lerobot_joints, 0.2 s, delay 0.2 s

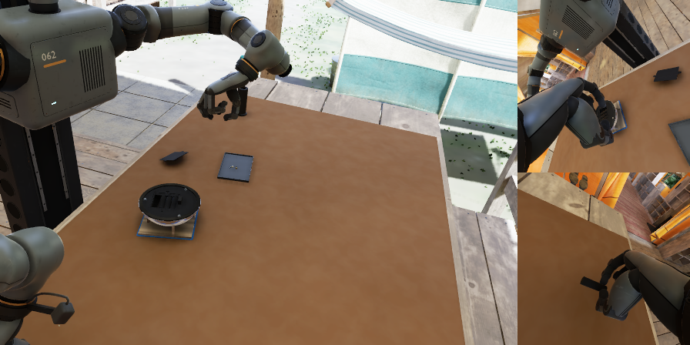R joints 65 87 -83 82 -109 82 -61, 515 -513 830, 5 8 -100, -24 -97 -9, 2, tips 17 31 108, 25 55 109, 6 45 63, -14 43 56. L joints 56 83 -57 104 -45 85 66, 426 182 978, 13 -23 -97, 75 66 -6, 13, tips 17 -25 108, 26 -67 109, 6 -44 75, -13 -40 67. Torso joints 587. Base. Camera 961 -656 1478, -36 75 -55, 87 49 10
{"right_j1.pos": 65.2, "right_j2.pos": 86.8, "right_j3.pos": -82.6, "right_j4.pos": 81.6, "right_j5.pos": -108.8, "right_j6.pos": 82.5, "right_j7.pos": -61.2, "right_grip.pos": 2, "right_thumb_x.pos": 17.3, "right_thumb_y.pos": 31.5, "right_thumb_z.pos": 107.6, "right_index_x.pos": 24.6, "right_index_y.pos": 54.9, "right_index_z.pos": 109.3, "right_middle_x.pos": 5.6, "right_middle_y.pos": 45.1, "right_middle_z.pos": 63.0, "right_ring_x.pos": -13.6, "right_ring_y.pos": 42.7, "right_ring_z.pos": 56.0, "left_j1.pos": 55.7, "left_j2.pos": 83.4, "left_j3.pos": -56.7, "left_j4.pos": 103.8, "left_j5.pos": -45.3, "left_j6.pos": 84.9, "left_j7.pos": 65.7, "left_grip.pos": 14, "left_thumb_x.pos": 17.4, "left_thumb_y.pos": -25.4, "left_thumb_z.pos": 107.9, "left_index_x.pos": 25.8, "left_index_y.pos": -66.8, "left_index_z.pos": 109.1, "left_middle_x.pos": 5.6, "left_middle_y.pos": -43.7, "left_middle_z.pos": 75.1, "left_ring_x.pos": -13.1, "left_ring_y.pos": -40.2, "left_ring_z.pos": 66.6, "t1.pos": 586.8, "forward.pos": 0.0, "left.pos": 0.0, "turn_left.pos": 0.0}

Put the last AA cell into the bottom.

{"right_j1.pos": 67.0, "right_j2.pos": 87.8, "right_j3.pos": -81.0, "right_j4.pos": 94.2, "right_j5.pos": -100.8, "right_j6.pos": 91.2, "right_j7.pos": -42.7, "right_grip.pos": 0, "right_thumb_x.pos": 18.5, "right_thumb_y.pos": 36.4, "right_thumb_z.pos": 105.6, "right_index_x.pos": 24.7, "right_index_y.pos": 50.3, "right_index_z.pos": 106.8, "right_middle_x.pos": 5.6, "right_middle_y.pos": 45.1, "right_middle_z.pos": 62.9, "right_ring_x.pos": -13.4, "right_ring_y.pos": 42.0, "right_ring_z.pos": 56.6, "left_j1.pos": 55.4, "left_j2.pos": 83.4, "left_j3.pos": -56.8, "left_j4.pos": 103.8, "left_j5.pos": -45.5, "left_j6.pos": 84.5, "left_j7.pos": 65.4, "left_grip.pos": 14, "left_thumb_x.pos": 17.5, "left_thumb_y.pos": -25.9, "left_thumb_z.pos": 108.3, "left_index_x.pos": 25.3, "left_index_y.pos": -66.6, "left_index_z.pos": 109.1, "left_middle_x.pos": 5.6, "left_middle_y.pos": -43.8, "left_middle_z.pos": 74.5, "left_ring_x.pos": -13.3, "left_ring_y.pos": -40.4, "left_ring_z.pos": 65.8, "t1.pos": 590.3, "forward.pos": 0.0, "left.pos": 0.0, "turn_left.pos": 0.0}
